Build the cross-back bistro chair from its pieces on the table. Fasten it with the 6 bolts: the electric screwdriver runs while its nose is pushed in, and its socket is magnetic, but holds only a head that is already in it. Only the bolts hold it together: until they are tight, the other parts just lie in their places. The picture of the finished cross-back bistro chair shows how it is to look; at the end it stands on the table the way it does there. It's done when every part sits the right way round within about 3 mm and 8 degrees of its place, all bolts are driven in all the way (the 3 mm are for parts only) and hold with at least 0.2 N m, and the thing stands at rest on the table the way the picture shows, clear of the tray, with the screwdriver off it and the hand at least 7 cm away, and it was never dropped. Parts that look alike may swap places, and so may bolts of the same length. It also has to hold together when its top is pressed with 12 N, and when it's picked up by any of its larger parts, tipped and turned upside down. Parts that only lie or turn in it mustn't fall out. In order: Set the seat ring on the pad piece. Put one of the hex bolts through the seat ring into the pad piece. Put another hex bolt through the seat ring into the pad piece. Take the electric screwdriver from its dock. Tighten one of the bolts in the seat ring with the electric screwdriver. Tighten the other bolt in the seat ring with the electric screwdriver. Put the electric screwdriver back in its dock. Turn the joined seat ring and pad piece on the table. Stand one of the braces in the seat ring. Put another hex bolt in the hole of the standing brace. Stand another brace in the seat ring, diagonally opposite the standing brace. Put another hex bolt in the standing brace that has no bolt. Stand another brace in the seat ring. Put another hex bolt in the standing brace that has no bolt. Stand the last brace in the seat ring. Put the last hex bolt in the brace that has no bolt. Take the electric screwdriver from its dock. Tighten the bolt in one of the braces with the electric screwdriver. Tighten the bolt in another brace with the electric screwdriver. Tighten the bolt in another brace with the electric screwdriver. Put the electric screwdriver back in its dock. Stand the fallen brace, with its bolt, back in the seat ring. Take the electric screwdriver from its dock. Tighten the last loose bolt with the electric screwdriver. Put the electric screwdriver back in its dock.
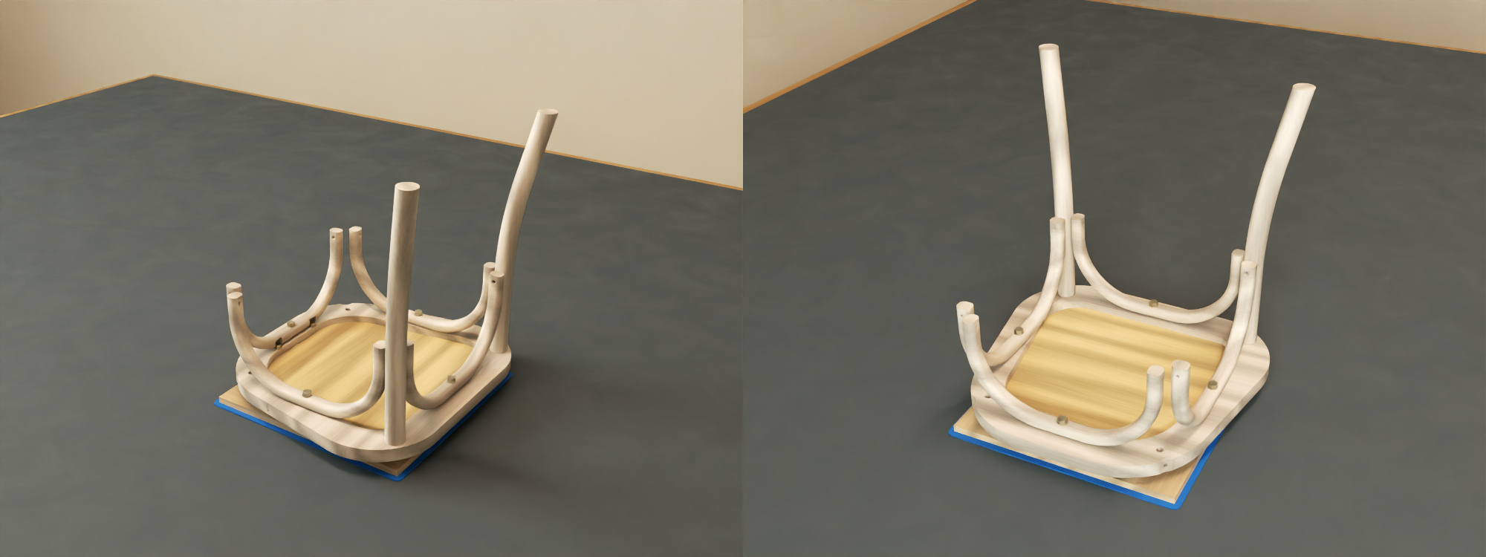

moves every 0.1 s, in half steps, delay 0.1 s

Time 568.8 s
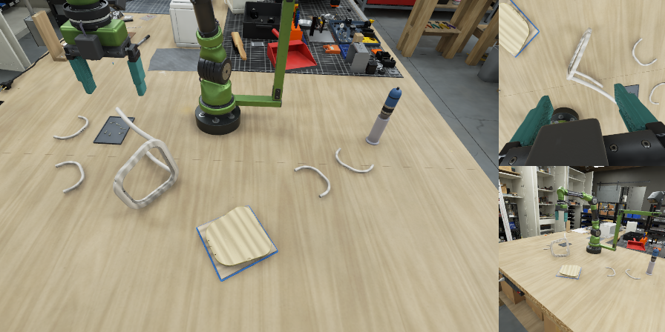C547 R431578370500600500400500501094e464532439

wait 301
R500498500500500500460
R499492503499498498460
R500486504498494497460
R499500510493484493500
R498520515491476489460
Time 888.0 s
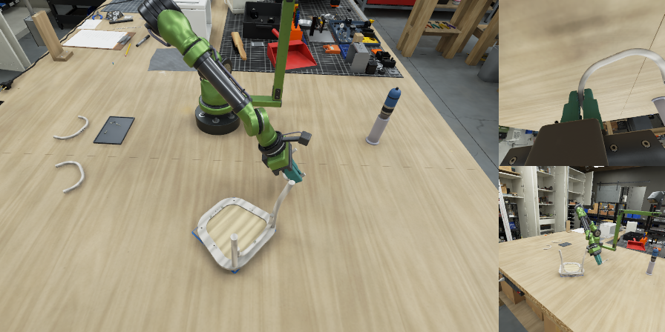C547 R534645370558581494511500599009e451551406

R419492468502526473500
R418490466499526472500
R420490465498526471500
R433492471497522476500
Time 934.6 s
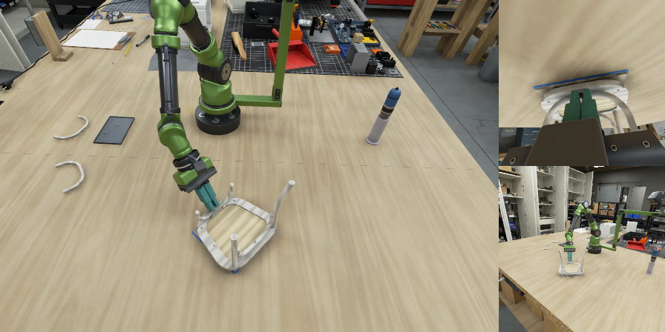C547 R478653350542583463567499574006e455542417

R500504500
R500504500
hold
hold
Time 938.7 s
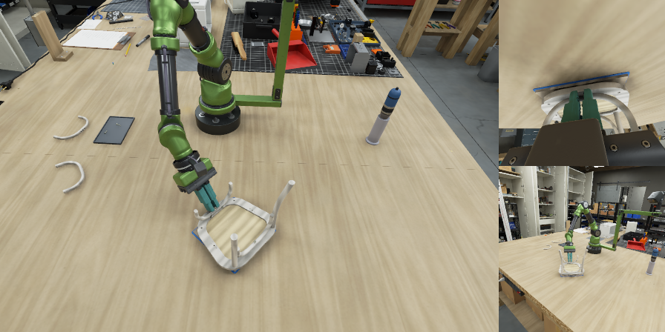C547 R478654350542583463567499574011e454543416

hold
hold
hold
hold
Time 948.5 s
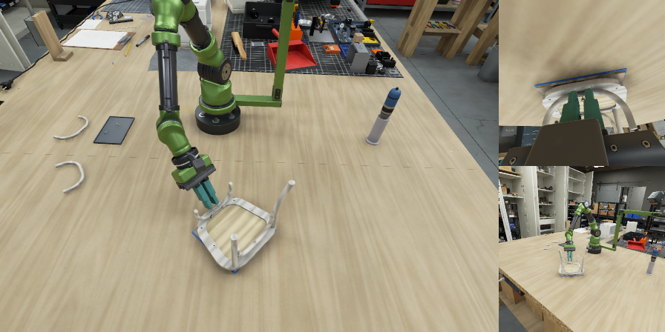C547 R476651351542583463567499574011e455541418

R431464522498486515515
R409484528499480522500
R401498531500476526500
R401502533501474528500
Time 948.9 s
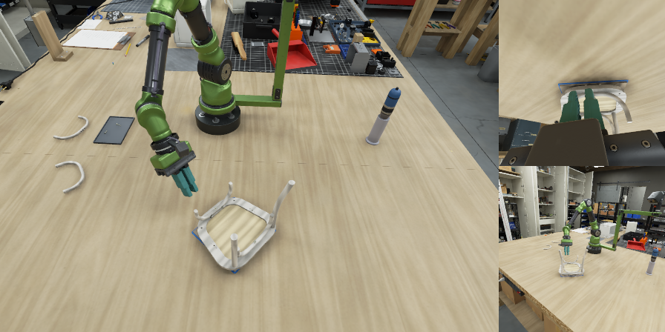C547 R460645356534588466557509582012e457537426

R403502534504472526500
R405500533505470523500
R402500532506468522500
R400500532507468519500
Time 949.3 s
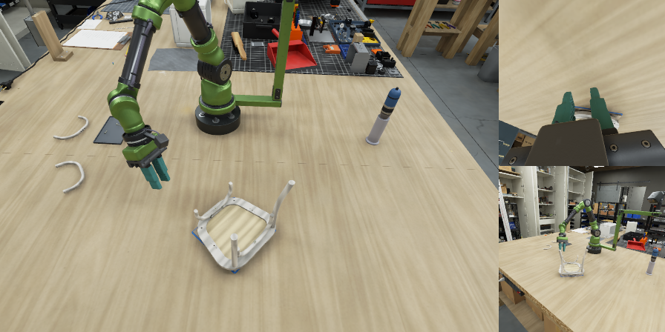C547 R439645363524594475536516592026e454537427

R396502534511468517500
R393500533511466514500
R392500534511466510500
R393500536511466507500
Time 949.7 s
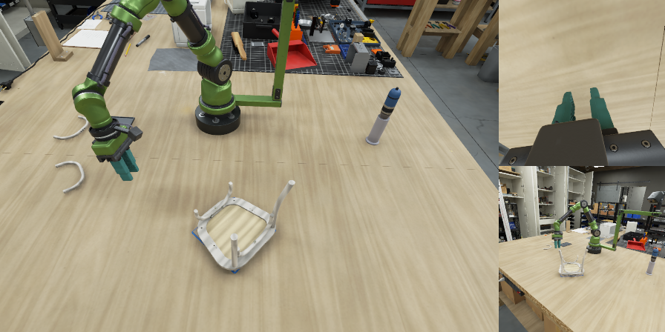C547 R416645370518598487509512599026e447540425

R395500535511466507500
R396500534511464503500e442538489
R396498534511464498500
R400496536511464495500
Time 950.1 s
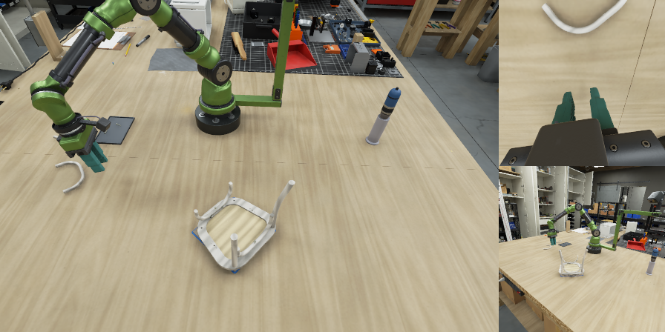C547 R393645378517599500483503598026e436547422

R403498537512464493500
R402500535510466489500
R405498533507468489500e441578480
R415498529505472490500
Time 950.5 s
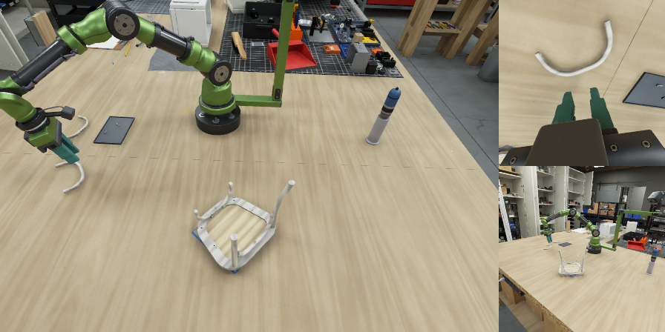C547 R371644386523597512458498591026e422560420

R424500526504476491500e448596485
R437516523501482490500
R453534515500486493500
R473538510500492496500
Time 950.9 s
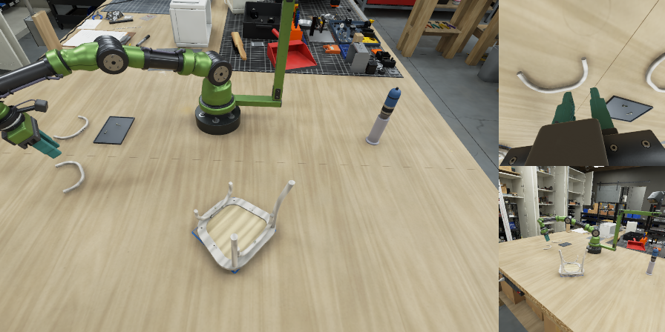C547 R356646392528594519444500583026e410581417

R492532503
R500520500
R499510498501500502500
hold
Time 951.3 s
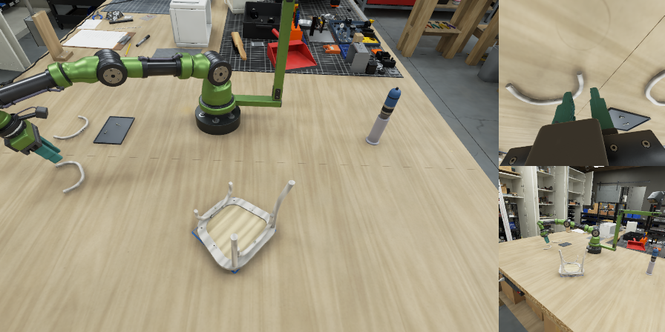C547 R354652393528594519442501582026e406590417

hold
hold
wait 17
R502510503
R503520505
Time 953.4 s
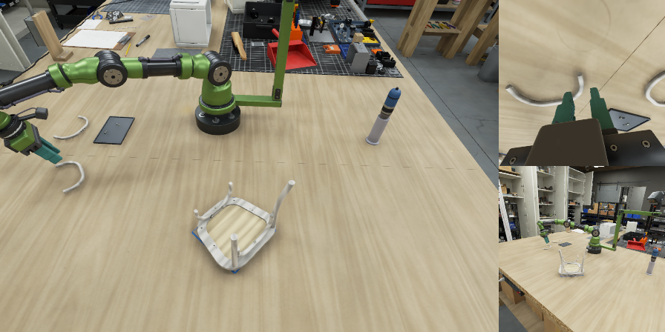C547 R354653393528594520442500582026e406591417

R505524504
R502526503e505500492
R502522503
R501518502
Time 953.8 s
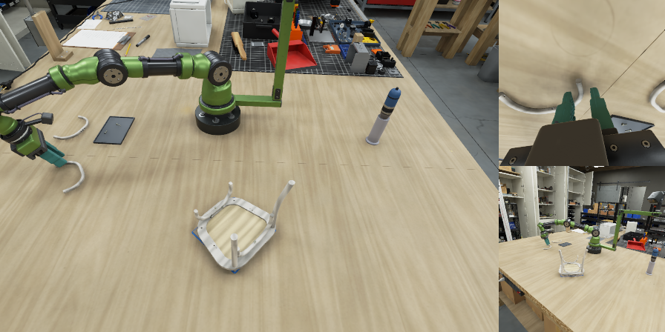C547 R354658394528594520442500582026e407590416

R501510502
R503506501
R502502499
hold
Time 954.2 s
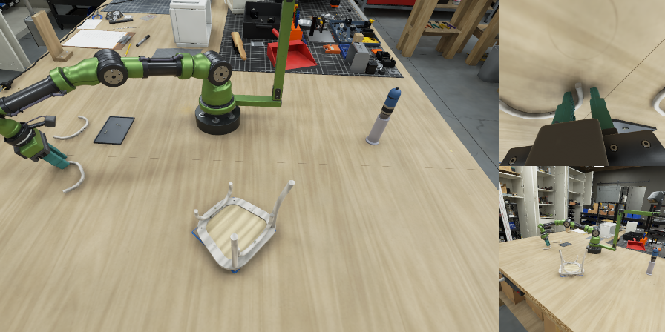C547 R355660394528594520442500582026e407590416

hold
R500500500500500500474
hold
hold
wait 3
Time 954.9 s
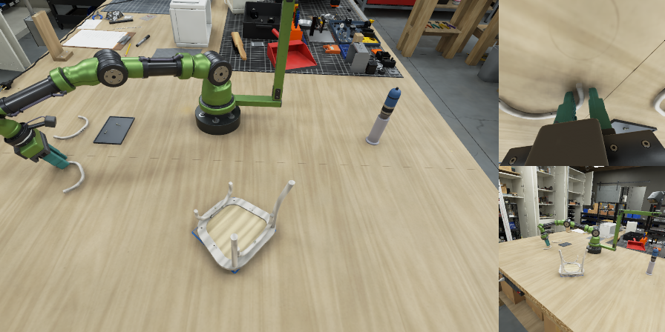C547 R355660394528594520442500582015e407590416

hold
hold
hold
hold
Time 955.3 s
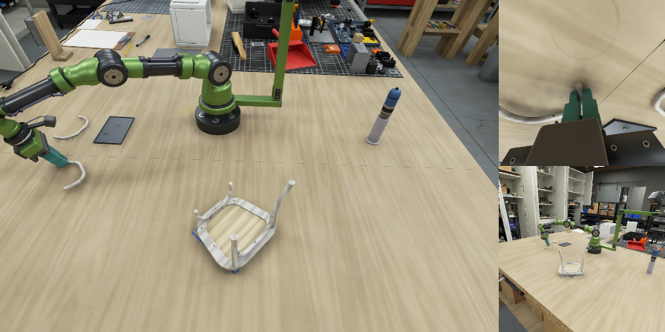C547 R355660394528594519442500582008e407590416

hold
hold
hold
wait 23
R498492501
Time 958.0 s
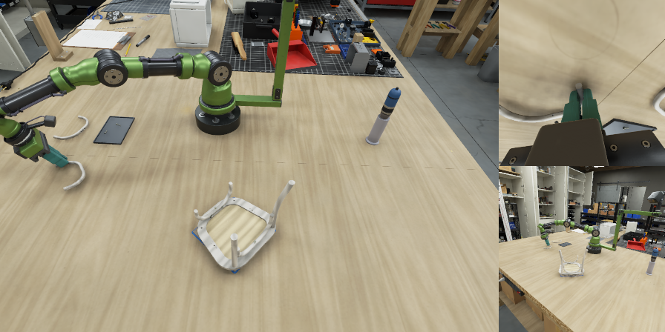C547 R355660394528594520442500582007e407590416

R498478501
R508456497501500502500
R523438495503498505500
R542442493507496512500
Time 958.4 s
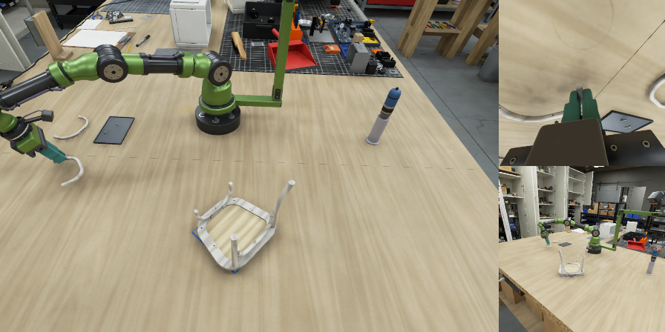C547 R356653393527594520442499582007e408586416

R562460490511496517500
R578472489512496523500
R589472487511494529500
R594472484509492530500
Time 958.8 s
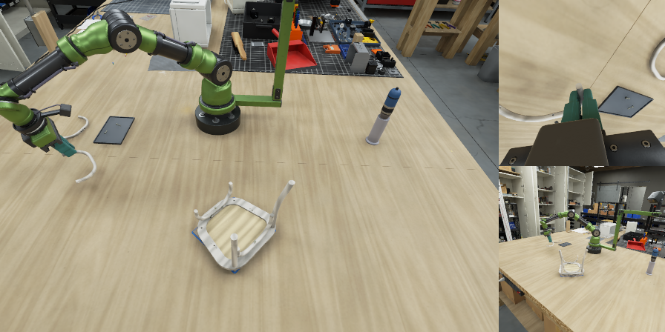C547 R370645391511595528440484579007e423564413

R593472483508492532500
R593472480505494535500
R592474478501494535500
R591476479498492534500
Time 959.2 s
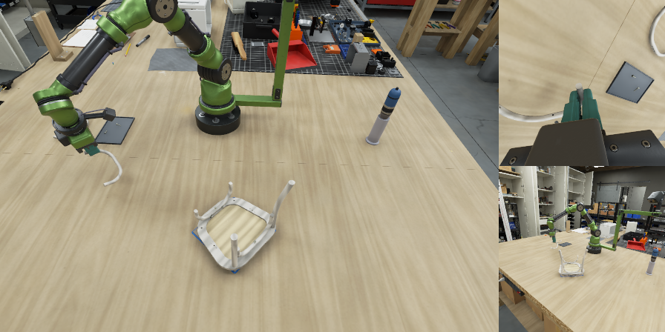C547 R391638387485594531443466574007e447547413

R592474478494492532500
R594472477490494530500
R596474476489494528500
R595474474486492527500
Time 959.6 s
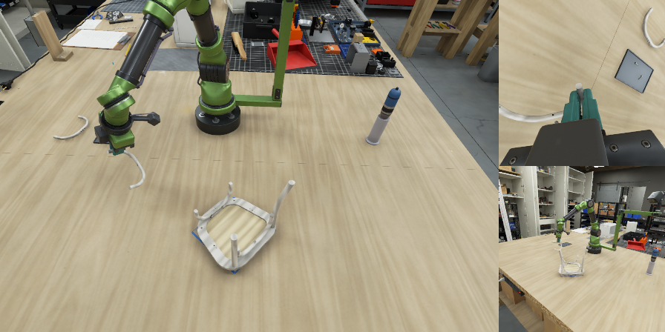C547 R411633382460589524447457573007e465538422

R592474474485492526500
R592474474483492525500
R593474475480492524500
R594472477479492523500
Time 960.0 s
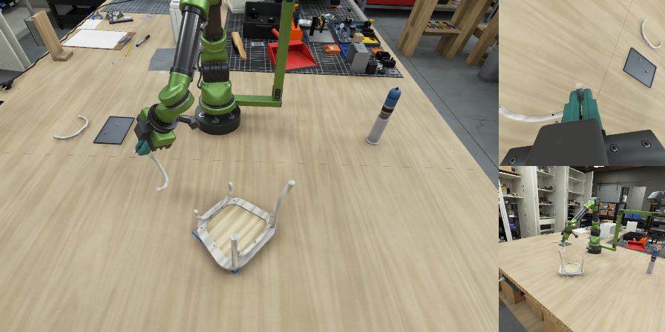C547 R431627376442581510451456575007e474534431

R591472476476490522500
R587472474472488520500
R581474478471486518500
R576476481470486516500
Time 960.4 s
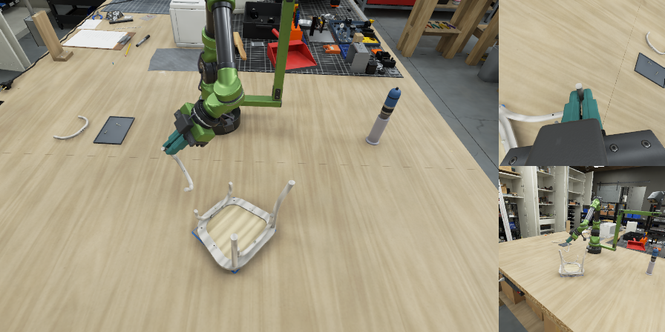C547 R451620371430570489451463579007e479532437

R570476485469486515500
R569474486468486513500
R567476487468484508500
R568476484468484506500
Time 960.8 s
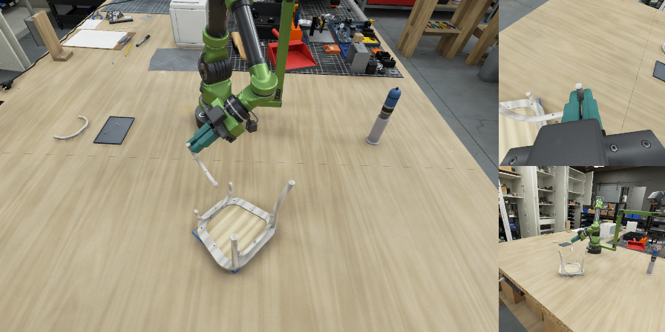C547 R467615368426557466445477581007e481532440

R571472482468484506500
R576472479467484504500
R585482478468482501500
R579506479472484501500
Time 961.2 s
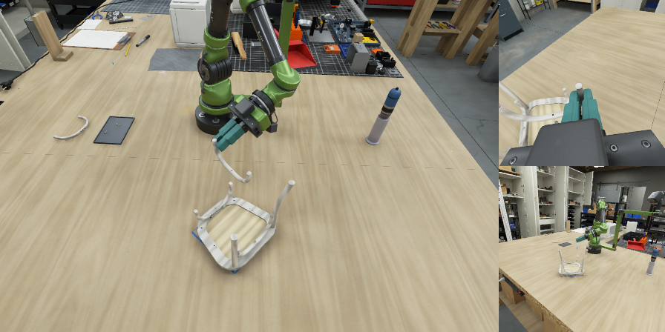C547 R483609364430544444436495577007e485532441

R553552486481488500500
R525588491
R509602499497498499500
R501598502
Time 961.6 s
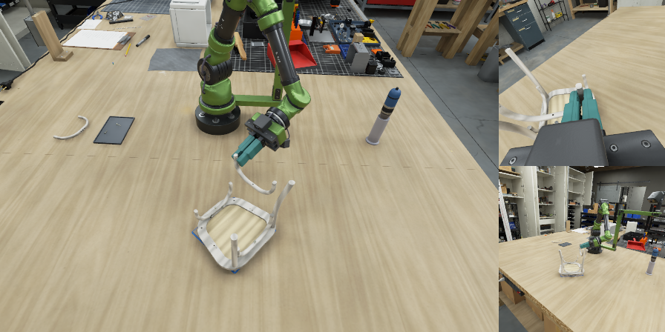C547 R493622361434537435431504572007e496537432

R499586503
R499570503
R499548503
R500530500
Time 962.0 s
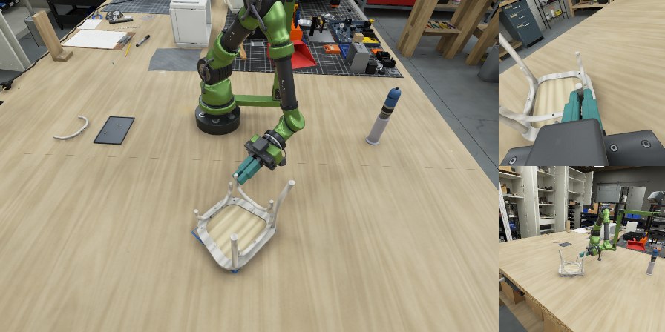C547 R493639362434537434431504572007e507547422

R502516499
R502508499
hold
hold
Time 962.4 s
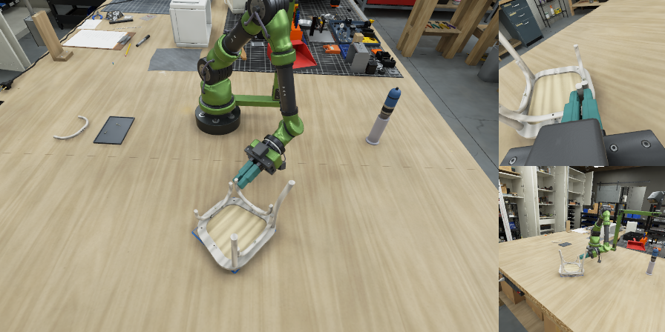C547 R493643361434537434431504572007e509549419

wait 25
R499502498
R500506496502498499500
R501508494
R501508497
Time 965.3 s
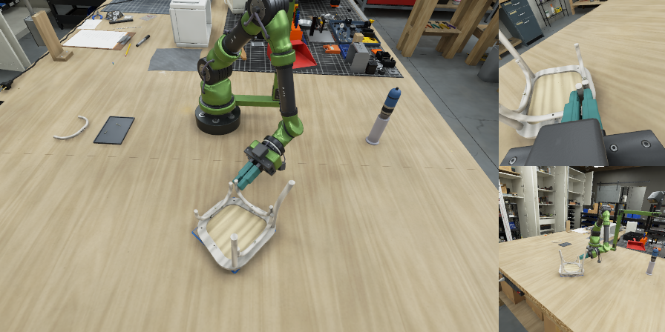C547 R493643361435538434430504571007e509550419

R502508499
R502506499
R501504497
R499504498
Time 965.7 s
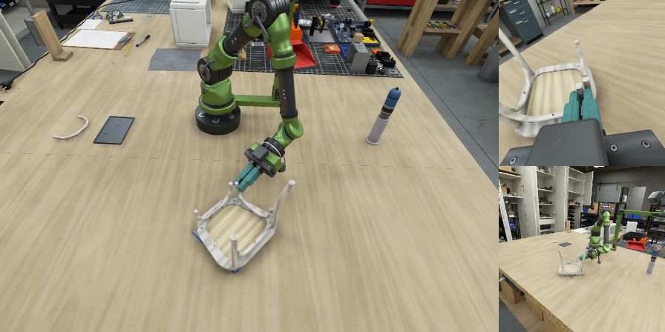C547 R493645360435538434430504571007e510551418

hold
R500504500
hold
hold
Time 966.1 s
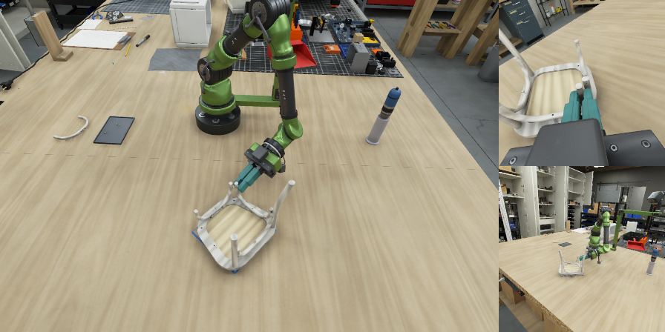C547 R493645360435538434430505571007e510551418

hold
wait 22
R502502499501500502500
R502500499501500502514
R502502499501500502512
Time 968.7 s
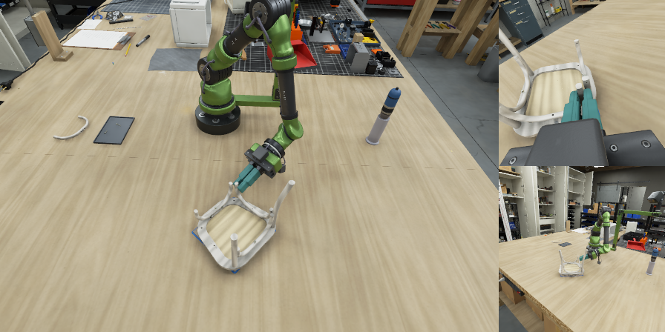C547 R493645361434537434430504572007e510551417

hold
hold
R499500498
hold
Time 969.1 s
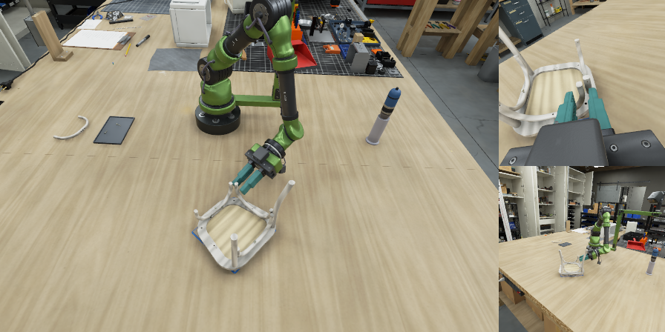C547 R494646360434537434430503572019e511552417

hold
R502500503
R504500507
R507500507
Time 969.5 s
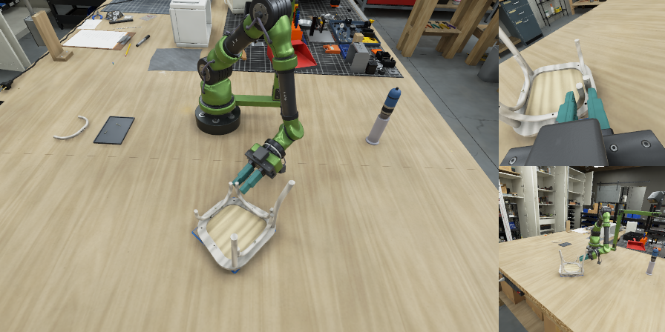C547 R494646361434537434430503572019e511552417

R507500507
R510500508
R508500509
hold
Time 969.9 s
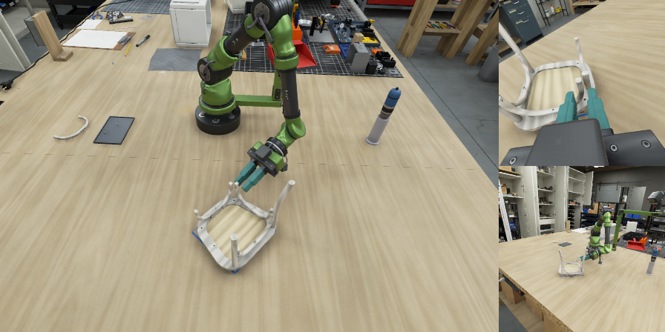C547 R496646362434537434430503571019e511552418

hold
R500500500
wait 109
R507498507
R519492519500500500506
R526476531
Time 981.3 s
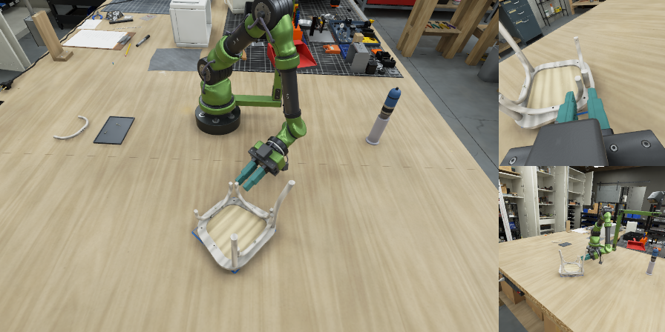C547 R496645363434537434430503572019e512551419

R530452540502504499500
R500436531501516497500
R452430506502526496500
R420440493502534496500
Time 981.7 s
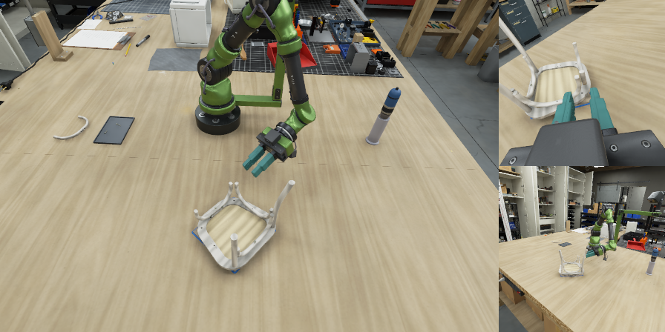C547 R500636371432538438434503575025e508545426

R409458493501538494500
R411476496501538494500
R416486501503538493500
R418492504500538493500
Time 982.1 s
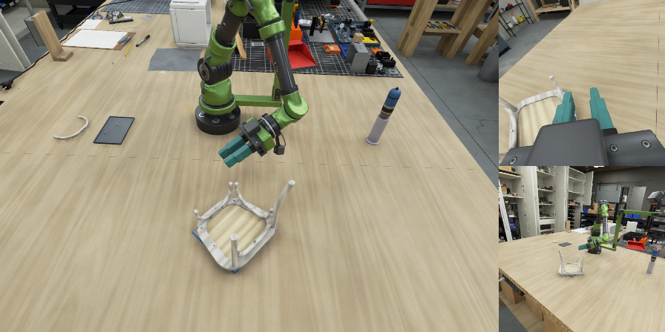C547 R482626369419542459456504590025e497539428

R419496506500538493500
R420500507501538494500
R419500510501538494500
R422500515500538496500
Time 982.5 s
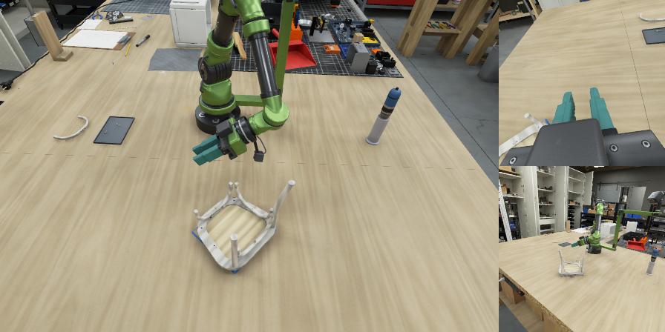C547 R464625370413547484484505599025e492539425

R426500520499538494500
R425500523499538494500
R424500526499536494500
R426500529499536494500
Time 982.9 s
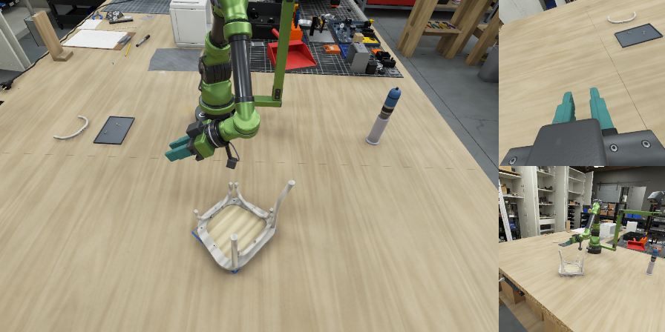C547 R447625375415551509513505599025e486539422

R425502535499538494500
R427504541500538496500
R430504543500538496500
R431502548499538494500
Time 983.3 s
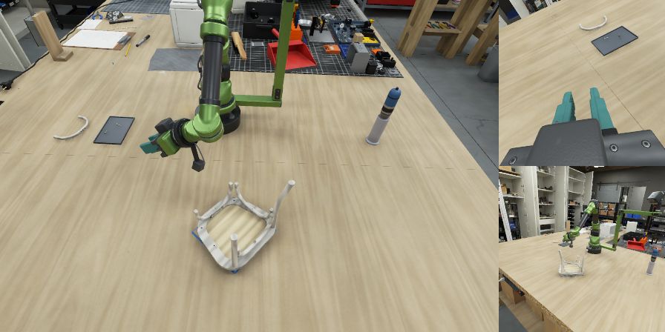C547 R430626382423555532541505591025e480539419

R430502555497538495500
R434502560497536495500
R439500564498536497500
R438500567498538497500
